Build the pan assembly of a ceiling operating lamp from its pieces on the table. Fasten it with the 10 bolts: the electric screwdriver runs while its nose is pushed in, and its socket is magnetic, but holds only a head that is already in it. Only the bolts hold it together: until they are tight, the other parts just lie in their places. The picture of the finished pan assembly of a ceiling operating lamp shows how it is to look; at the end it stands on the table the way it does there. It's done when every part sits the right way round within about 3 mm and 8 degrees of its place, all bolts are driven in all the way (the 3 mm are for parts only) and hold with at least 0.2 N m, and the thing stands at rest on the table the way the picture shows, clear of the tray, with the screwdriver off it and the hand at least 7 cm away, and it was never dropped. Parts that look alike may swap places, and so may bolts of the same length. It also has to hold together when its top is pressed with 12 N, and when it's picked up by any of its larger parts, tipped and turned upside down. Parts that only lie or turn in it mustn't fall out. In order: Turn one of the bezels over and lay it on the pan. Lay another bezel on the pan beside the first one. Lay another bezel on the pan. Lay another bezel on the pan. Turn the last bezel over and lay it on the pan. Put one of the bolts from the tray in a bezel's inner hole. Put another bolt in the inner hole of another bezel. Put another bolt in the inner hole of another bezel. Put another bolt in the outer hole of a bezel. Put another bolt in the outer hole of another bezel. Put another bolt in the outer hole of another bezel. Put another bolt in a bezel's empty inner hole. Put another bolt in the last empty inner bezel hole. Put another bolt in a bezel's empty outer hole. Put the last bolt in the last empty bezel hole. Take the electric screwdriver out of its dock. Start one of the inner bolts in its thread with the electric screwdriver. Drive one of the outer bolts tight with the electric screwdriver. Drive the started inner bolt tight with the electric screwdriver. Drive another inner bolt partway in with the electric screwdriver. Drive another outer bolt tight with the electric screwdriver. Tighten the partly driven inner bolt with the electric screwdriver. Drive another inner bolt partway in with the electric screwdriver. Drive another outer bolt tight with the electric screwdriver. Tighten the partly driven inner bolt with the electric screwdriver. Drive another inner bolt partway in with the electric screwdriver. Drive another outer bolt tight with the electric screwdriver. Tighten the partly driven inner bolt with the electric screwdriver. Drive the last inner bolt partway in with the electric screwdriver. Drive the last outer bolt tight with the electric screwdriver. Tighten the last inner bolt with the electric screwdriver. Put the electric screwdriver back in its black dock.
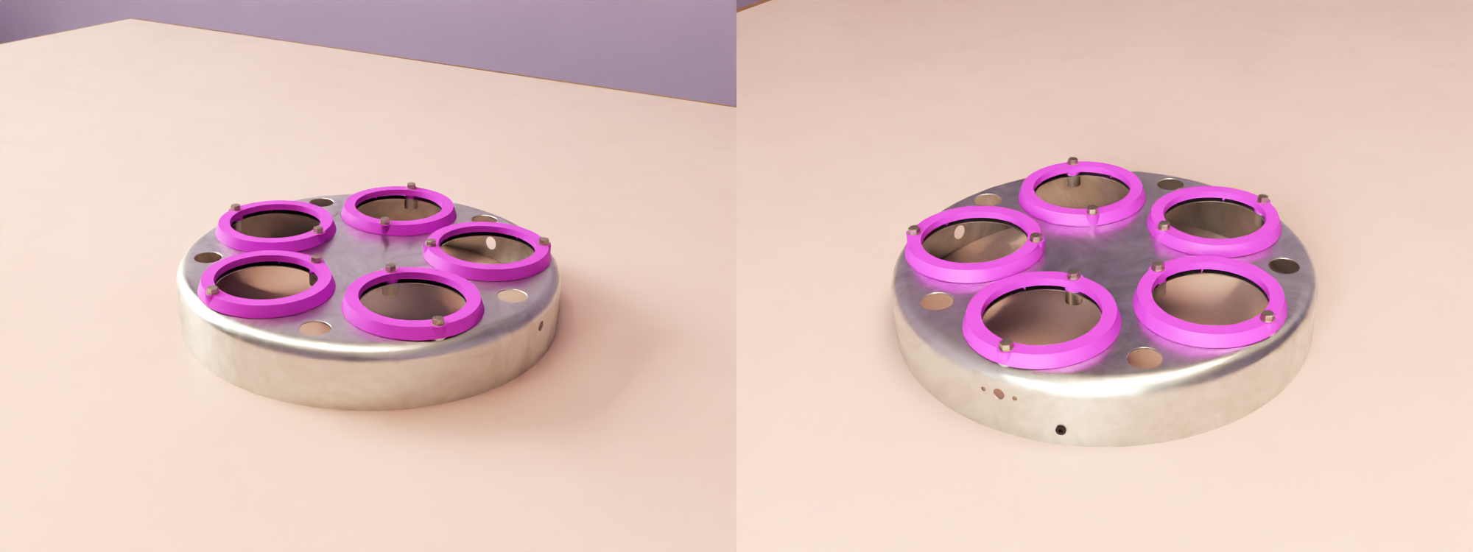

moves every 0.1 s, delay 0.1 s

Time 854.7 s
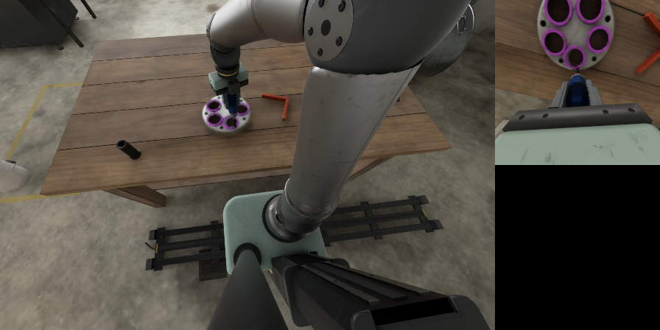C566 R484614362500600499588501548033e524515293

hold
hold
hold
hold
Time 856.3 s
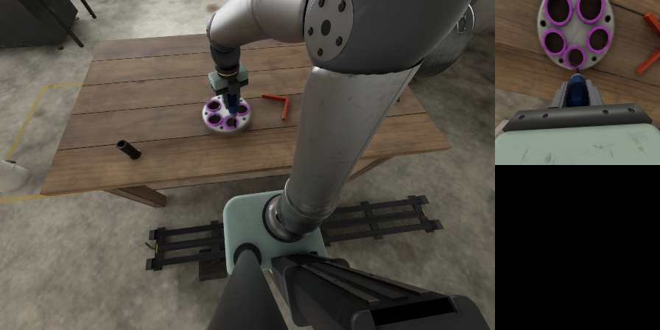C566 R484614362500600499588501548033e524515293

hold
hold
hold
hold
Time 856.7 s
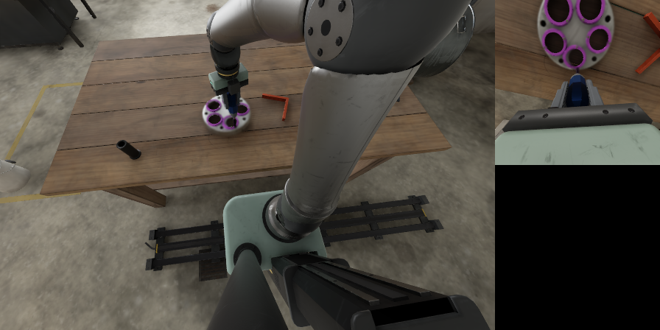C566 R484614362500600499588501548033e524515293

hold
hold
hold
hold
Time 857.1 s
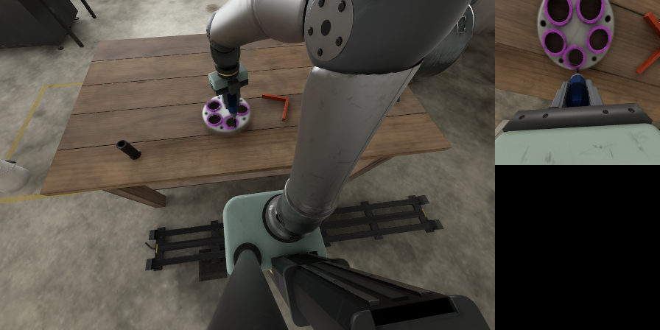C566 R484614362500600499588501548033e524515293

hold
R500500500
R500498501
R500496503
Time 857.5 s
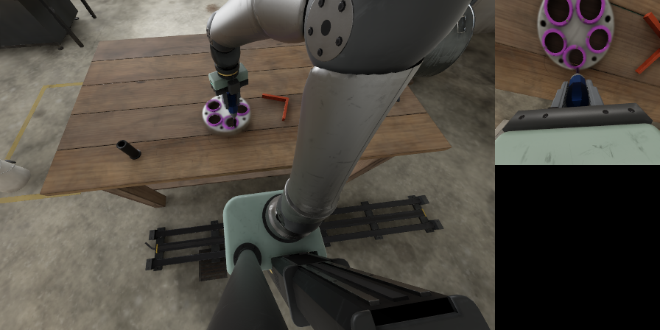C566 R484614362500600499588501548033e524515293

R499494506
R497496510
R496498513
R497500513
